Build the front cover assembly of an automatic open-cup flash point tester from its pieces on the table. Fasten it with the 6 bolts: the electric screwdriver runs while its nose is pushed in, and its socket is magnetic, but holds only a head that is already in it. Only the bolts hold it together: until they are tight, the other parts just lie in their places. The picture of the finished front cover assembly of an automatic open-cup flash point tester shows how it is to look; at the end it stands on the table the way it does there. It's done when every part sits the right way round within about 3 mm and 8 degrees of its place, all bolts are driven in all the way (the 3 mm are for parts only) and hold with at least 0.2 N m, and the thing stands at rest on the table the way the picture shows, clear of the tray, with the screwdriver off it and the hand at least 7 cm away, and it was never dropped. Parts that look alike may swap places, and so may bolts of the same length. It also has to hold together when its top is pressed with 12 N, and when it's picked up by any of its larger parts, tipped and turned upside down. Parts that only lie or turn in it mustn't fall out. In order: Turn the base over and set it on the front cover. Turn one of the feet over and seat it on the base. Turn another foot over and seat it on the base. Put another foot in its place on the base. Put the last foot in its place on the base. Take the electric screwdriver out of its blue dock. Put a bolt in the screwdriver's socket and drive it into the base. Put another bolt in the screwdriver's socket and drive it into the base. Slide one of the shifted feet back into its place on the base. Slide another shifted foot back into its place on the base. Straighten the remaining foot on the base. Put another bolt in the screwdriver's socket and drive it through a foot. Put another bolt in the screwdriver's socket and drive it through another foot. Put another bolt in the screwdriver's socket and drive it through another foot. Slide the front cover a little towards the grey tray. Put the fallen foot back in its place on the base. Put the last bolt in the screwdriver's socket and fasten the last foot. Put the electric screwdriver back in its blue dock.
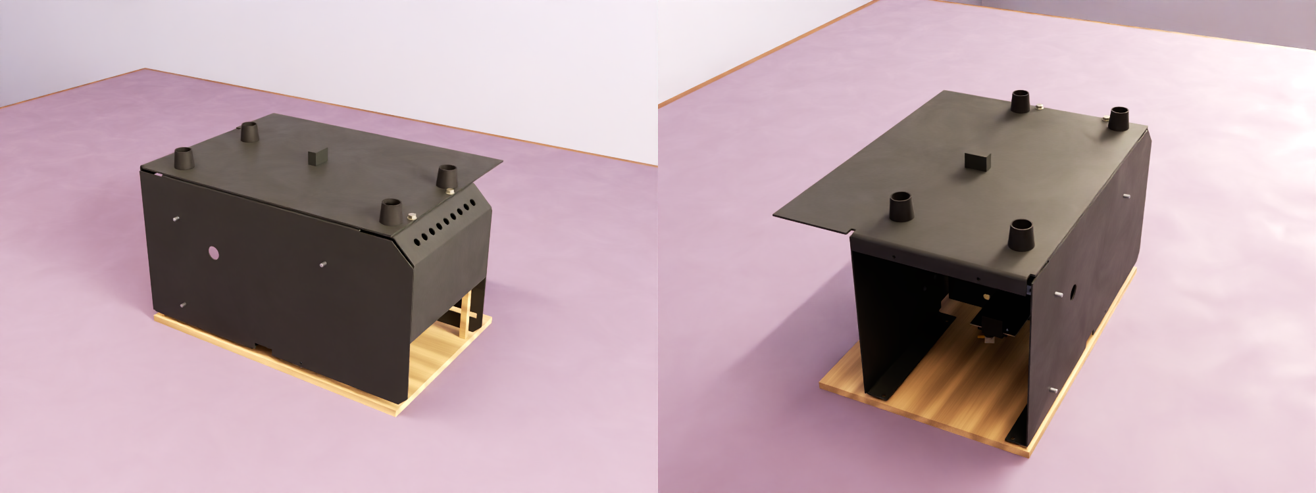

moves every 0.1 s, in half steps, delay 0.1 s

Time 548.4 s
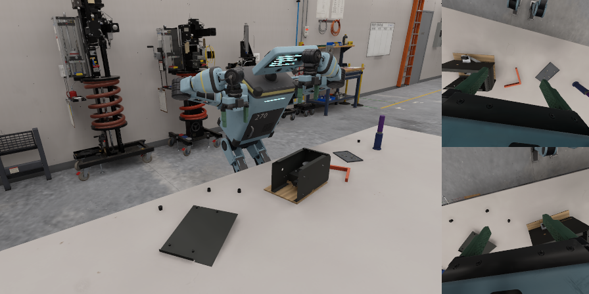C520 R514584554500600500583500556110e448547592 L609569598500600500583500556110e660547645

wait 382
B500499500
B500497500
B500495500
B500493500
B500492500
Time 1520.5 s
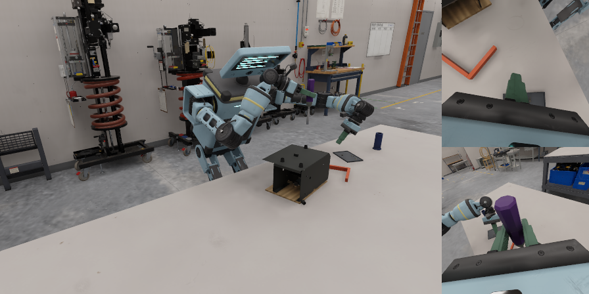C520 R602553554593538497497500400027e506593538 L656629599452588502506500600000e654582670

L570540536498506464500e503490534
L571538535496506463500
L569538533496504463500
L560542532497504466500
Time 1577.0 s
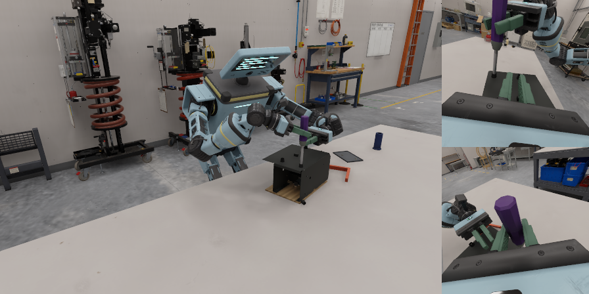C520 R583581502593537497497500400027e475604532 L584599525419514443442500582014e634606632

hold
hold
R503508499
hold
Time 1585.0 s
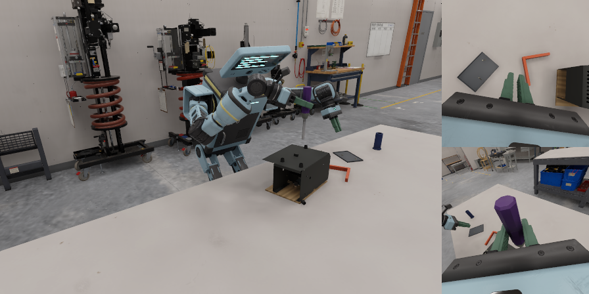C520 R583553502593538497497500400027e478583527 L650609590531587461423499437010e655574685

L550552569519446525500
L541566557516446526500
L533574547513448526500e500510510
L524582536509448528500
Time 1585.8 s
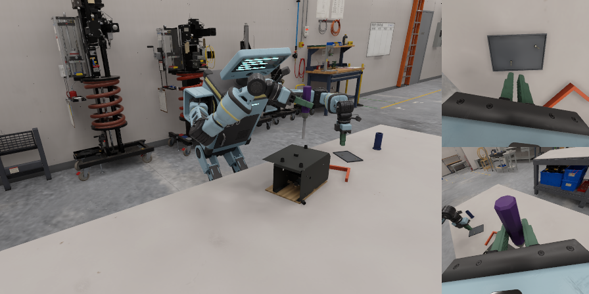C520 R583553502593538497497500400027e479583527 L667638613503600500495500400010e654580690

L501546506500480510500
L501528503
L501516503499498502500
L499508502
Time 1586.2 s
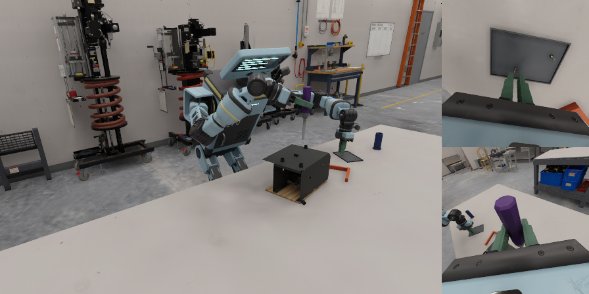C520 R583553502593538497497500400027e479583527 L668649615494600500511501401010e654584690

hold
hold
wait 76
L500498500500500500490
L502492501501500498500
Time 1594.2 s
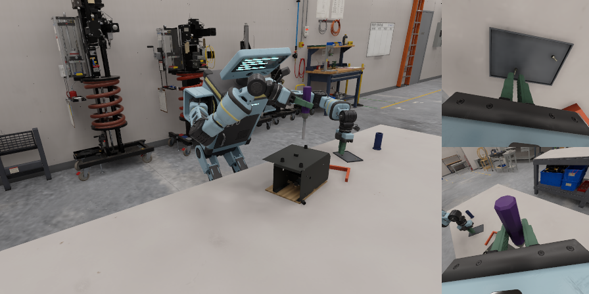C520 R583553502593538497497500400027e479583527 L668650615494600499512500401010e654584690

L506484502
L510482502501500496500
L512484504500500493500
L510496502500500493500
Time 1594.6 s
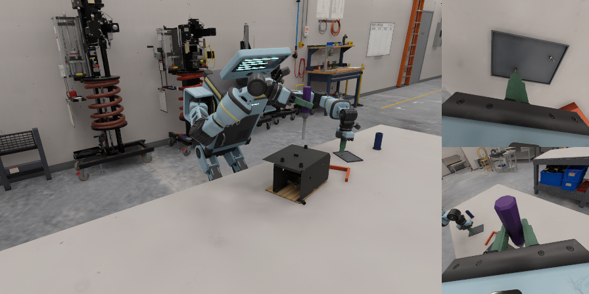C520 R583553502593538497497500400027e479583527 L669647615496600500512500401000e654583690

L506508502
L502514501501500498500
L500512500
hold
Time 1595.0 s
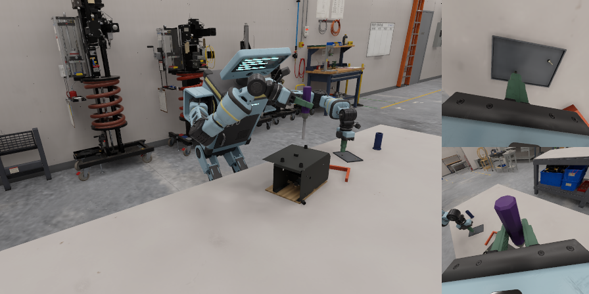C520 R583553502593538497497500400027e479583527 L670648616499600500512500401000e654583691

L499502502
hold
hold
L500500500
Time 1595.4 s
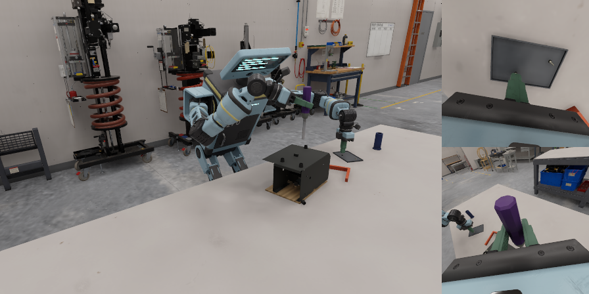C520 R583553502593538497497500400027e479583527 L670649616499600500511500401000e654584691

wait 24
L500504500
L500510500
L500512500
L499510502
L501508503
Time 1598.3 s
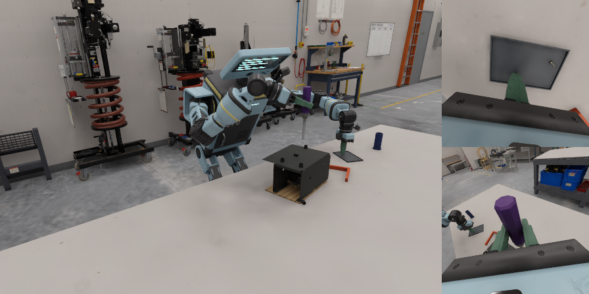C520 R583553502593538497497500400027e479583527 L670650616499600500512500401000e654584690

L502506501
L501504498
L500504500
L500500500
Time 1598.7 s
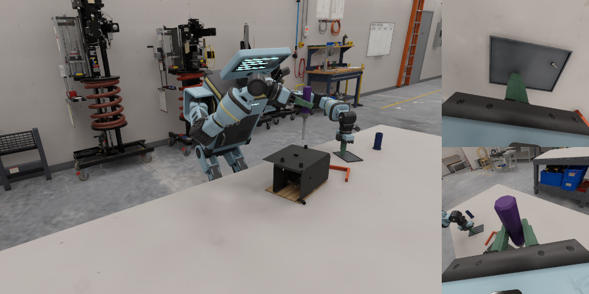C520 R583553502593538497497500400027e479583527 L670652616499600500511500401000e654585690

hold
hold
hold
hold
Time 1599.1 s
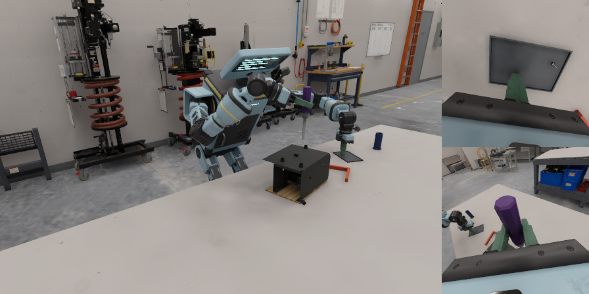C520 R583553502593538497497500400027e479583527 L670652616499600500512500401000e654585690

hold
hold
hold
hold
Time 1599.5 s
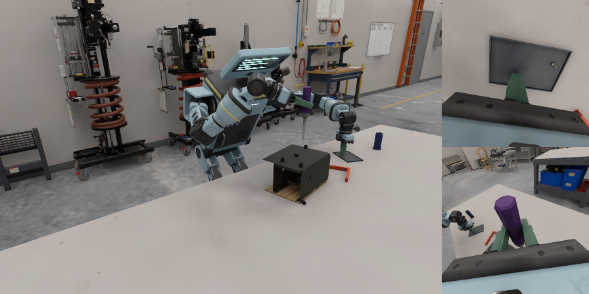C520 R583553502593538497497500400027e479583527 L670652616499600500512500401000e654585690

hold
L504500501
L509502501
L512504501
L513504499
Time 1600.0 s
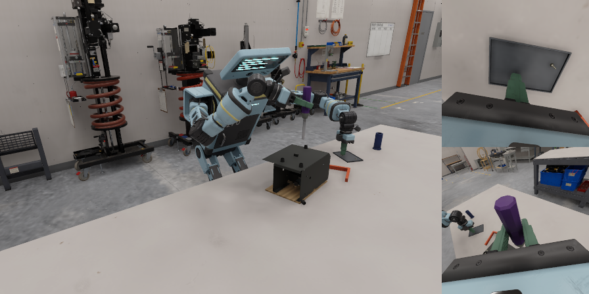C520 R583553502593538497497500400027e479583527 L671652616499600500512500401000e654585690

L509504501
hold
L502504501
hold
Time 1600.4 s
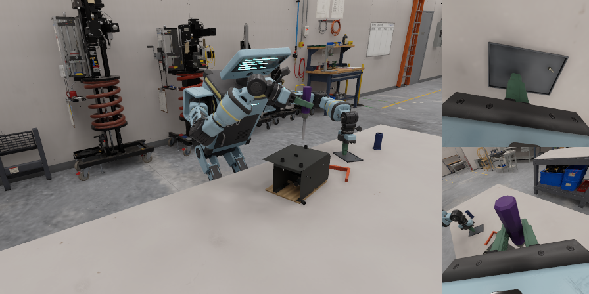C520 R583553502593538497497500400027e479583527 L673652616499600500511500401000e654585690

Le499514502
hold
hold
hold
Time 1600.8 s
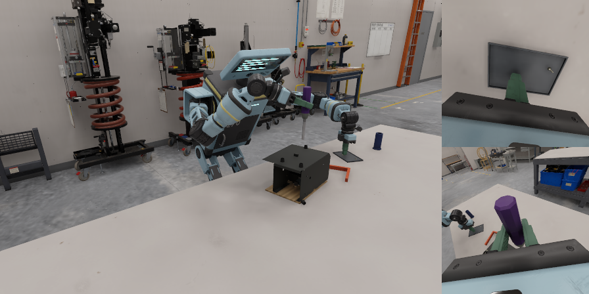C520 R583554502593538497497500400027e479584527 L673652616499600500512500401000e654586690

hold
hold
hold
L499504502500500500514
L499498502500500500509
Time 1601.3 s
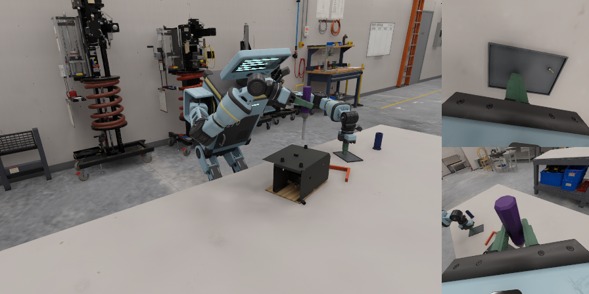C520 R583553502593538497497500400027e479584527 L673652616499600500512500401000e654586690

L497488501502500501510
L494476498501500503500
L487470498498500506500
L486484500498498506500
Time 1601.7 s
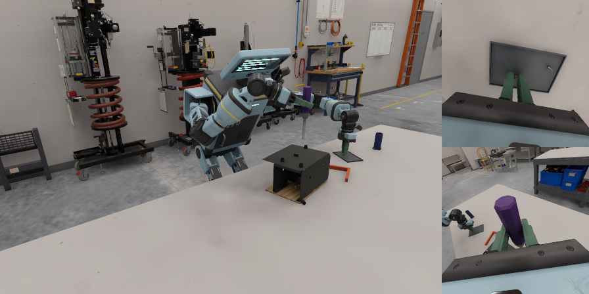C520 R583553502593538497497500400027e479584527 L672649616498600500511501401010e654586690

L488502499499500504500
L491514499499500504500
L496514499
L499508502
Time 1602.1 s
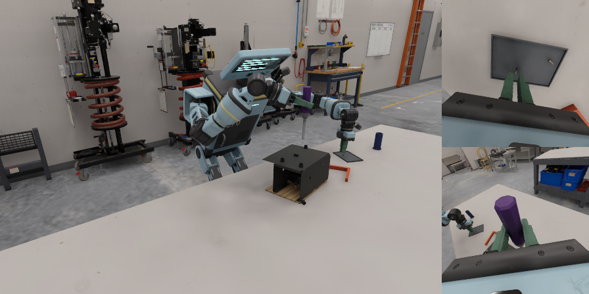C520 R583553502593538497497500400027e479584527 L670649616494600499512500401010e654586691

hold
hold
L500500500
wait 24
L500504500
L498508499
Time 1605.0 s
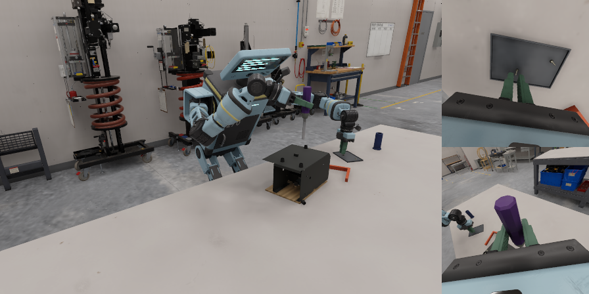C520 R583553502593538497497500400027e479584527 L670650616494600499512500401010e654586691

L497510498
L497510498
L498510499
L498510499
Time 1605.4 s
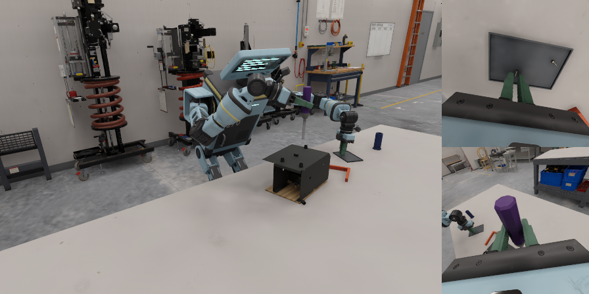C520 R583553502593538497497500400027e479584527 L669651615494600499512500401010e654587690

L500508500
L500504500
L500504500
L500504500
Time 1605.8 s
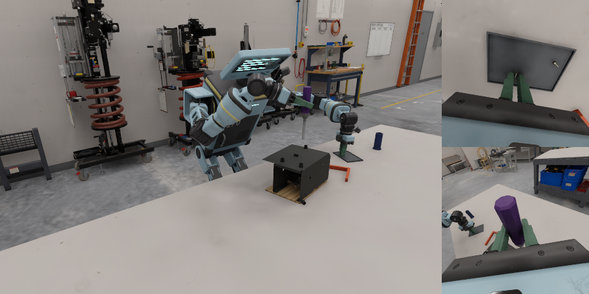C520 R583553502593538497497500400027e479584527 L669653615494600499512500401010e654587690

L500504500
L500500500
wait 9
L500500500500500500497
hold
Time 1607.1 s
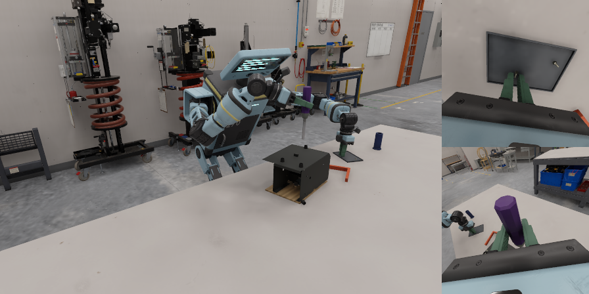C520 R583553502593538497497500400027e479584527 L669654615494600499512500401010e654587690

L500500500500500500497
hold
hold
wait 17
R497498508 L500492500501502498500
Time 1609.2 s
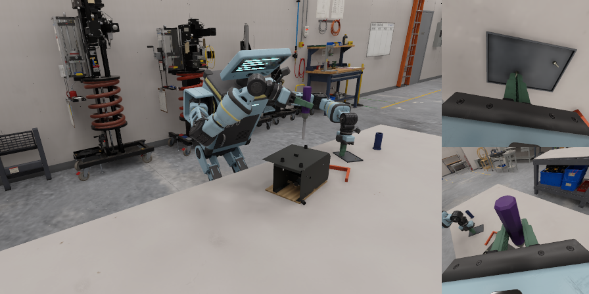C520 R583553502593538497497500400027e479584527 L669653615494600499512500401002e654587690

R491498520 L498480499501506496500
R482496541 L495458497500518490500
R474494565 L490436493499532484500
R468494585 L486418488499542480500
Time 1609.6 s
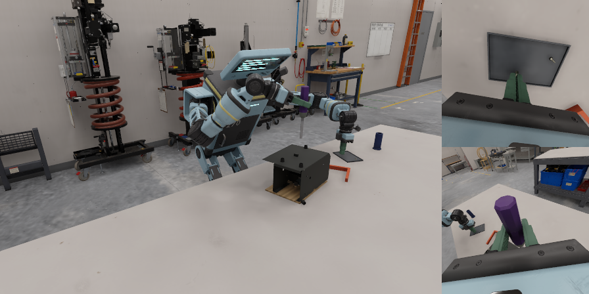C520 R581553507593538497496500400027e476585527 L669649615498600500506500400002e654586690

R463496591 L485412483498550474500
R466502588 L482412473495554472500
R470510582 L480414469491554474500
R479518561 L470418462488556475500
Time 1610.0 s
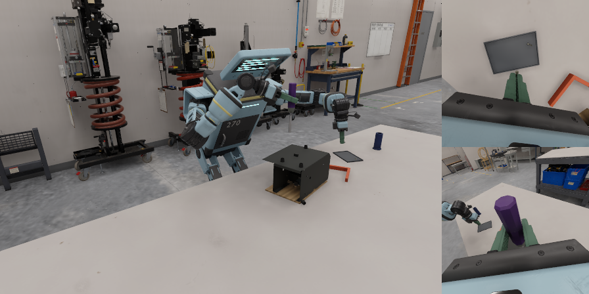C520 R574553525593537496496500400027e469587526 L665630611515599495470500405002e654581691

R487522537 L460424455485556475500
R493522517 L450434449483556479500e503482492
R498518506 L442446443482556480500
L436458438478554482500
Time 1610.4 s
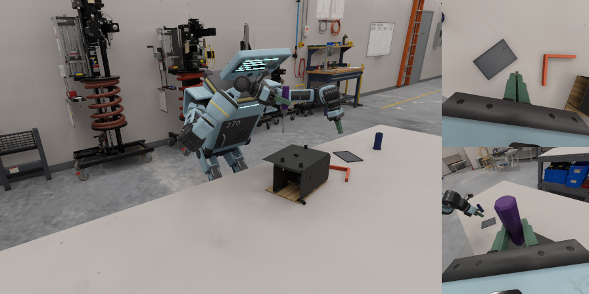C520 R570557535593538497496500400027e465591527 L657614601527593475433500426002e655577690

R500500500 L431468435476554486500
L426480432475556487500
L421486428474556489500
L418492429471554492500e499510480
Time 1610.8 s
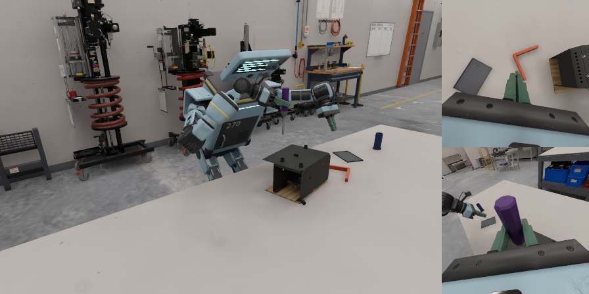C520 R570559535593538497497500400027e465592527 L644607589524585452411499455002e655578686

L419496431472554495500
L419494431471556499500
L417494433472556502500
L417490433471556504500
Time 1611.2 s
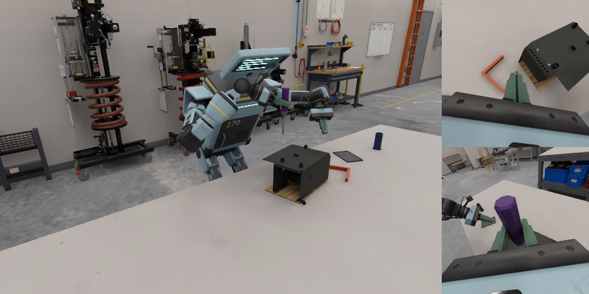C520 R570559535593538497497500400027e464591527 L626605574503572430400500495002e655581681

L415492436473556508500e496524456
L415492436472556512500
L417492437474554513500
L416494439476554517500
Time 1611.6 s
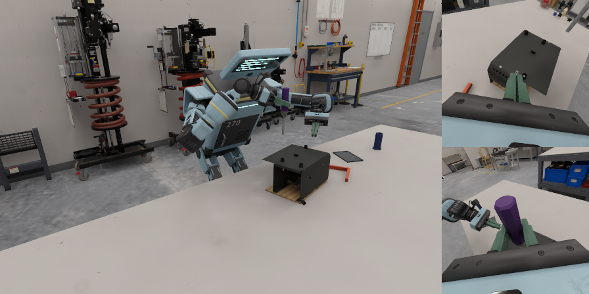C520 R570559535593538497497500400027e464591527 L605602558464553423409499542002e654587671

L416492439477556518500
L416490439479556520500
L415490444481556521500
L418492453482552522500
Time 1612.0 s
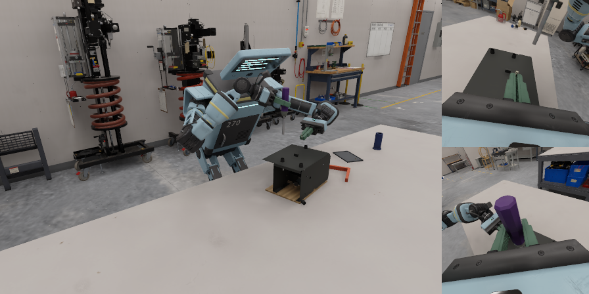C520 R571559535593538497496500400027e464591527 L587601545429534438434498575002e647599651

L424492462485544521500
L433492473491532516500
L445494481494520508500
L462498488497510505500
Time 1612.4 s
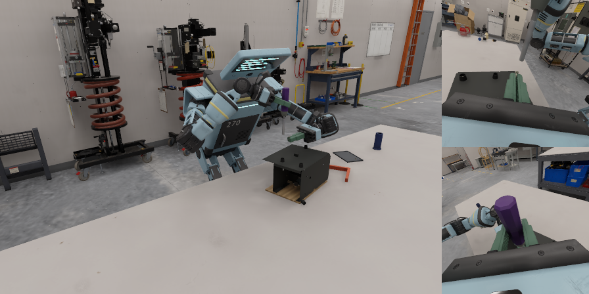C520 R570559535593538497496500400027e464591527 L571599536408516463463499593002e632608631

L480500494
L492500497
hold
hold
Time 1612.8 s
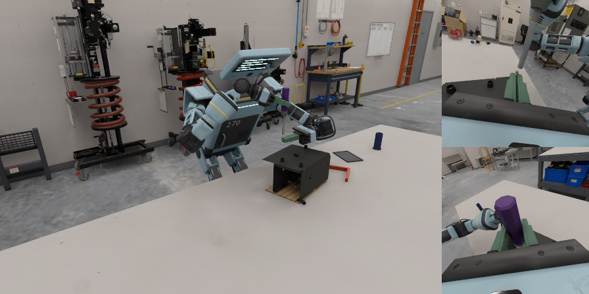C520 R570559535593538497497500400027e464591527 L565598534406513467467500594002e628608627

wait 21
R500500500
R499502497
R501506496
R501506496
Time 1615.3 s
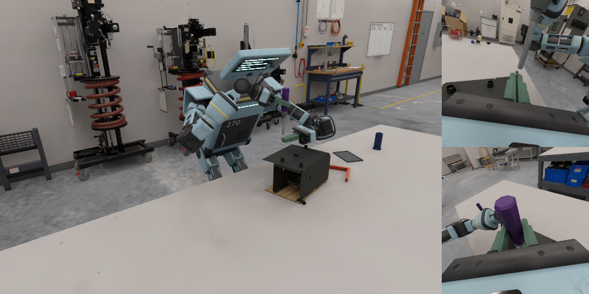C520 R571559535593538497497500400027e464591527 L565598534407513467467500594002e628608627

R501506498
R500504500
R499504502
R500504500
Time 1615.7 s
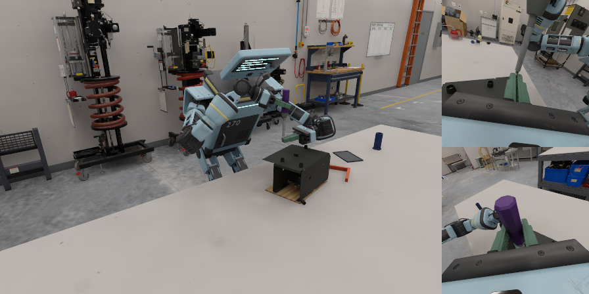C520 R571560534593538497497500400027e464592527 L565598534407513467467500594002e628608627

R502504501
R502504501
R500498500
hold
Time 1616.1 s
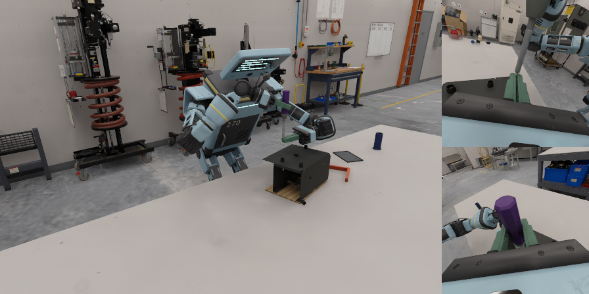C520 R571561534592538497496500400027e464593528 L565599534407514467467500594002e628608627

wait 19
R499500502
R500502500
hold
R502502501
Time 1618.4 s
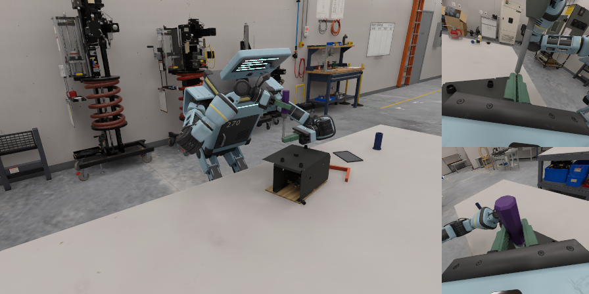C520 R571561534593538497497500400027e464593528 L565598534407513467467500594002e628608627

hold
R501502503
hold
R498502503
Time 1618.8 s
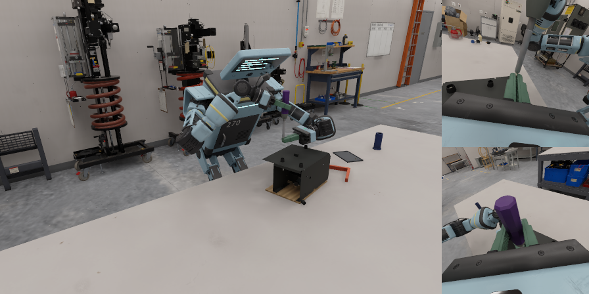C520 R571561534592538497496500400027e464593528 L565599534407514467467500594002e628608627

R496502502
R497502501
R498502499
R499502497
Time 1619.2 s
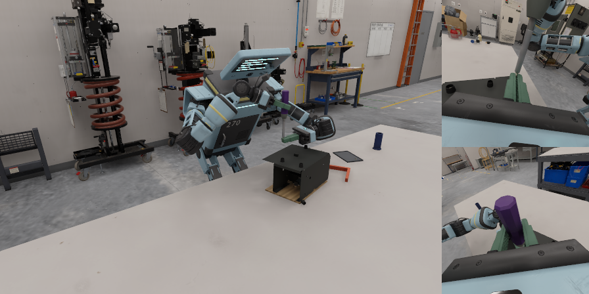C520 R570561534593537497497499400027e463593528 L565599534407514467467500594002e628608627

R502502497
R504502498
R503502502
hold
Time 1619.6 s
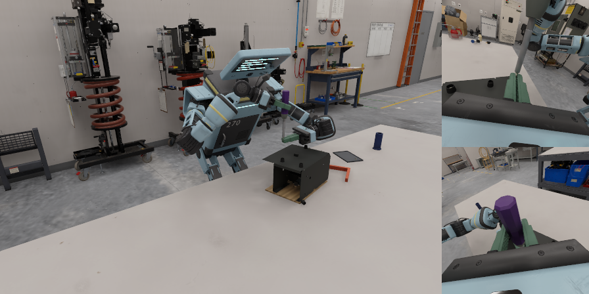C520 R571561534593538497497500400027e463593528 L565599534407514467467500594002e628608627

R499502504
R499502504
R498502503
R497502501
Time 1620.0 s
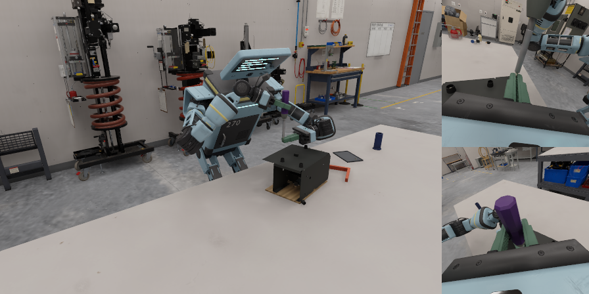C520 R571561535593537496496499400027e463593528 L565599534407514467467500594002e628608627

R498502499
R501504498
hold
hold
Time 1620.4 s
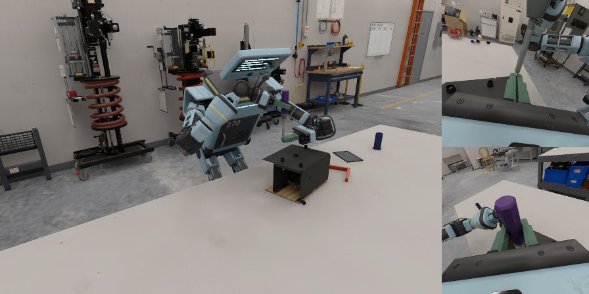C520 R570561534593537497497499400027e463593528 L565599534407514467467500594002e628608627

R500502500
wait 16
R502506501
R503508499
R503510499
R503510499
